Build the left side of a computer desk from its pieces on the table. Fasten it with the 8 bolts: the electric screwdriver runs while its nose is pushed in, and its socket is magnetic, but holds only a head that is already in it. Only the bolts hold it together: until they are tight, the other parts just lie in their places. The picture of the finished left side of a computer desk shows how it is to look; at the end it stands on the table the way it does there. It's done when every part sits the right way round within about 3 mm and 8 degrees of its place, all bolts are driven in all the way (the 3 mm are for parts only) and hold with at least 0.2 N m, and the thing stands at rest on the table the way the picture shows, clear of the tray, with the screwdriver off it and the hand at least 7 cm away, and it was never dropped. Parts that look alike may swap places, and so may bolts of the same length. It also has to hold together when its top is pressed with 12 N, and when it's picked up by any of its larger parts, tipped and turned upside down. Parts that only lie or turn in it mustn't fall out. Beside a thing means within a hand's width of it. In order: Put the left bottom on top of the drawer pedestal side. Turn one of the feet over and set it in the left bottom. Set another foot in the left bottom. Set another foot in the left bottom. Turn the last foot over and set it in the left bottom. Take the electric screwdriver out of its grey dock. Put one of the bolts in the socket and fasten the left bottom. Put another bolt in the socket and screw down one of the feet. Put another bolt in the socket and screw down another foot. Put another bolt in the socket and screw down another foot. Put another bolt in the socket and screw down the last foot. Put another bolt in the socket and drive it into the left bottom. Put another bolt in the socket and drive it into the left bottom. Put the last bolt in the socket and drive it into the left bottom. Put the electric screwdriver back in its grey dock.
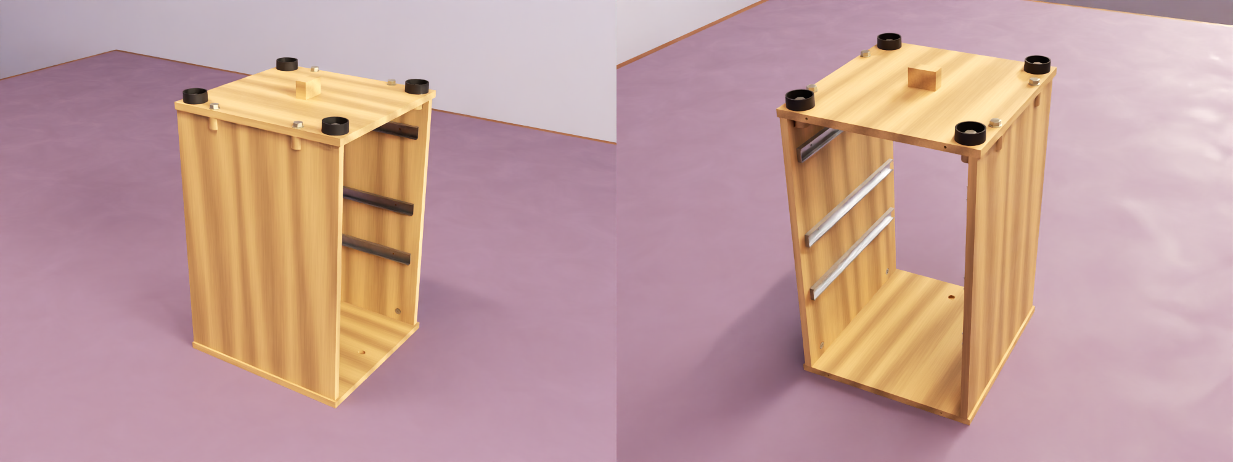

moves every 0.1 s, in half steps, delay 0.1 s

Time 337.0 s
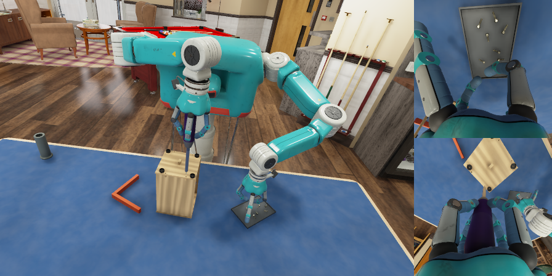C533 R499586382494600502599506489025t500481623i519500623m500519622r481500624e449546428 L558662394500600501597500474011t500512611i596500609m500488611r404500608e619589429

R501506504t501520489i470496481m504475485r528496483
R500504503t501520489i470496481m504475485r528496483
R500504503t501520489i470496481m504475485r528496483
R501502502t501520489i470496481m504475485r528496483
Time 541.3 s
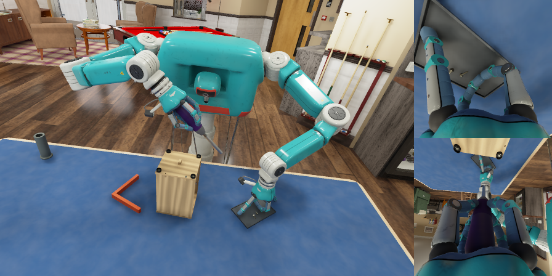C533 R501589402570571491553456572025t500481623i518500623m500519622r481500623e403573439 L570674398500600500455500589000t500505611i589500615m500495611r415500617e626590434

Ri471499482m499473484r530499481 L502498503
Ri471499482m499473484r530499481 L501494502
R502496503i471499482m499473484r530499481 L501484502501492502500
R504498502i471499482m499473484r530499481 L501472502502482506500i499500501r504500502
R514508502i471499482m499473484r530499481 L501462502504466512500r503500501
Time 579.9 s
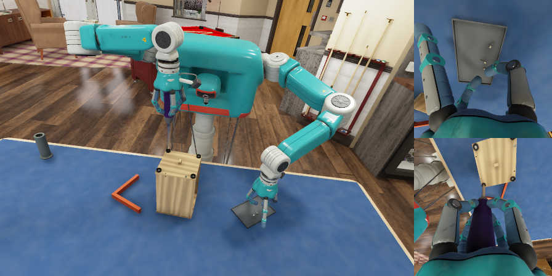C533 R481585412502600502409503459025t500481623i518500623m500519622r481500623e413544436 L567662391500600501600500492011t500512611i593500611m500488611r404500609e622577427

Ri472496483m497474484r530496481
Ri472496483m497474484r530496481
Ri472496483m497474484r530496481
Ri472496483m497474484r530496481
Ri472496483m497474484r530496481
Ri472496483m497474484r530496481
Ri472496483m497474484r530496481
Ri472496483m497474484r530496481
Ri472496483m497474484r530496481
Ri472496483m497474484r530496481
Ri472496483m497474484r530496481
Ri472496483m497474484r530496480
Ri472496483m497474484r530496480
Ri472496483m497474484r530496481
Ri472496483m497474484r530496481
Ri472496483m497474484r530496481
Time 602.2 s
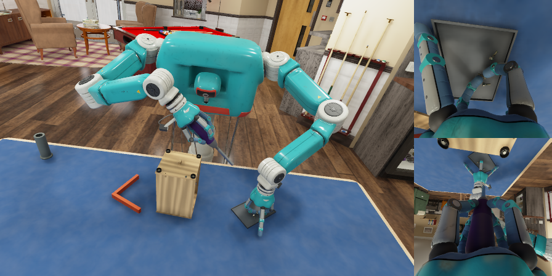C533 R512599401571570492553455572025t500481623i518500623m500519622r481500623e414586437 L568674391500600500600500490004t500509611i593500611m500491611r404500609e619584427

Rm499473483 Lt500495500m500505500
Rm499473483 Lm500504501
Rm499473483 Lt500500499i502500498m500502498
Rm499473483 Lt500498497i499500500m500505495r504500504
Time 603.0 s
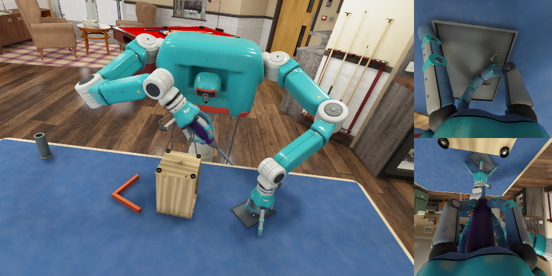C533 R512599401571570492553455572025t500481623i518500623m500519622r481500623e414586437 L568675391500600500600500490000t500505610i590500614m500494610r409500613e619584427

Rm499473483 Li497500502r506500504
Rm499473483 Li495500504
Rm499473483
Rm499473483 Lr506500504
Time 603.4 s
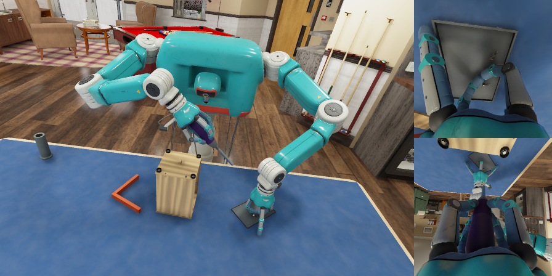C533 R512599401571570492553455572025t500481623i518500623m500519622r481500623e414586437 L568674391500600500600500491000t500505611i590500614m500494611r412500615e619584427

Rm499473483 Li497500502
Rm499473483
Rm499473483
Rm499473483
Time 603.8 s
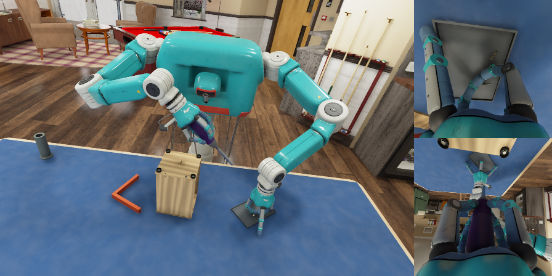C533 R512599401571570492553455572025t500481623i518500623m500519622r481500623e414586437 L568674391500600500600500491000t500505611i589500615m500494611r413500616e619584427

Rm499473483 Lr504500503
Rm499473483
Rm499473483 Lr503500502
Rm499473483 Lr501500500
Rm499473483
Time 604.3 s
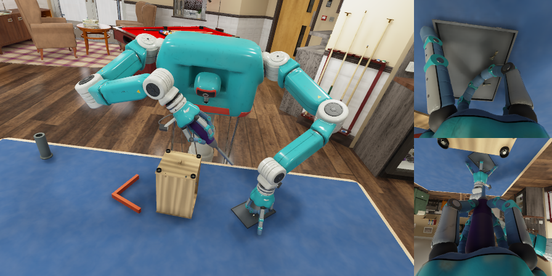C533 R512599401571570492553455572025t500481623i518500623m500519622r481500623e414586437 L568674391500600500600500491000t500505611i589500615m500494611r413500616e619584427

Rm499473483 Lr502500502
Rm499473483 Lr506500504
Rm499473483 L500500500
Rm499473483 Lr504500503
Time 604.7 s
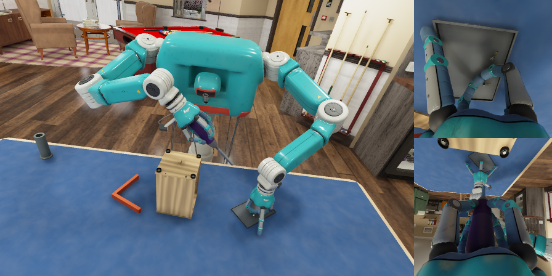C533 R512599401571570492553455572025t500481623i518500623m500519622r481500623e414586437 L568674391500600500600500491000t500505611i589500615m500494611r413500616e619584427

R501498502m499473483
R508504501m499472483 L501496502r503500502
R520516501m499472483 L501490502500504500500r501500500
R536530499m499473483 L503480500501510504500
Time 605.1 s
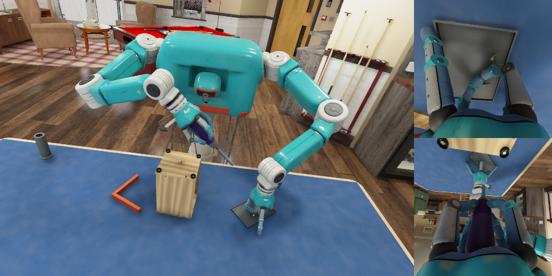C533 R513601401571570492553455572025t500481623i518500623m500519622r481500623e415587437 L568674391500600500600500490000t500505611i588500615m500494611r414500617e619584427

R548542498m499473483 L506468501500522510500
R553546499m499473483 L508460501498540518500
R552544500m499473483 L508458504497556527500
R537532501m499473483 L512460506493566532500
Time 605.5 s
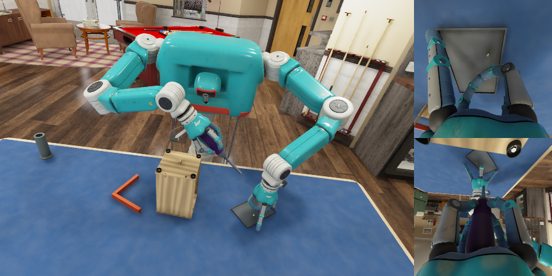C533 R522609400571570492553455572025t500481623i518500623m500519622r481500623e422591436 L568669391493600500596507474000t500505611i585500618m500494611r417500619e624581429

R523518501m499472483 L512460506488570535500
R510508500m499472483 L513460505484570536500
Rm499473483 L513462505479568537500
Rm499473483 L515462507475568537500
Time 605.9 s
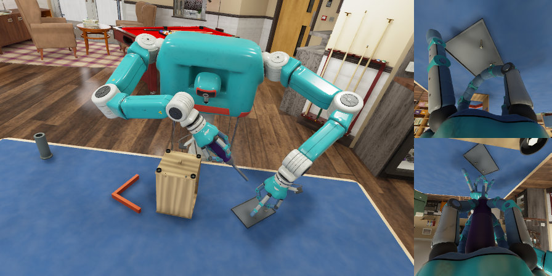C533 R528615400571570492553455572025t500481623i518500623m500519622r481500623e427594436 L570661392468595503567524430000t500505611i584500618m500494611r417500619e634578436

Rm499472483 L515462507469566536500
Rm499472483 L517464507465564537500
Ri472500483m499472483 L521466509462560537500
Rm499472483 L523470511461556538500
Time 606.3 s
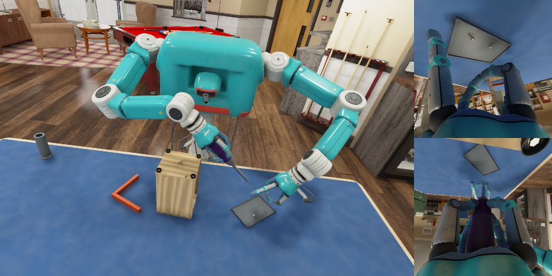C533 R528615400571570492553455572025t500481623i518500623m500519622r481500623e427594436 L574652394442582505513515402000t500505611i584500618m500494611r417500619e644581447

R500494503m499473483 L521474509463548534500
Rm499473483 L516480508469536525500
Rm499472483 L509486506479522515500
Rm499472483 L504492502490510507500
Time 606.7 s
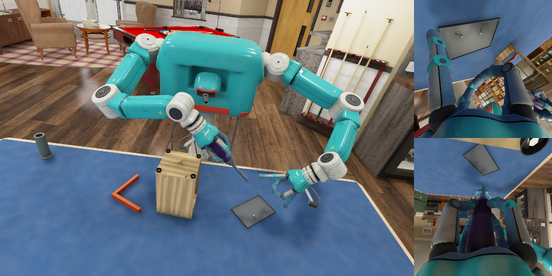C533 R528615400571570492553455572025t500481623i518500623m500519622r481500623e427594436 L577647395428569507482490402000t500505611i584500618m500494611r417500619e646585453

Rm499472483
Rm499472483
Rm499472483
Rm499472483
Rm499472483
Rm499472483
Rm499472483
Rm499472483
Rm499472483
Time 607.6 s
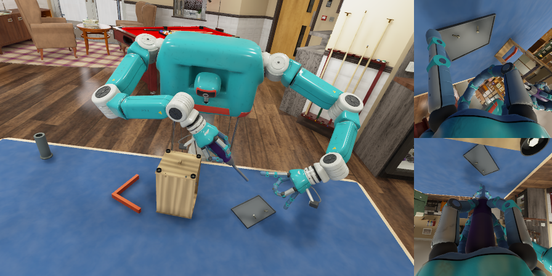C533 R528615400571570492553455572025t500481623i518500623m500519622r481500623e427594436 L577647395427568507479487403000t500505611i585500618m500494611r417500619e646586453

Rm499472483
Rm499472483
Rm499472483
Rm499472483
Rm499472483
Rm499472483
Rm499472483
Rm499472483
Rm499472483
Rm499472483
Rm499472483
Rm499472483
Rm499472483 L497496502m500506496
Rm499472483 L486498505i501500499r497500498
Rm499472483 L470500506t500497497m500507495
Rm499472483 L446502507
Rm499472483 L430502508i501500499
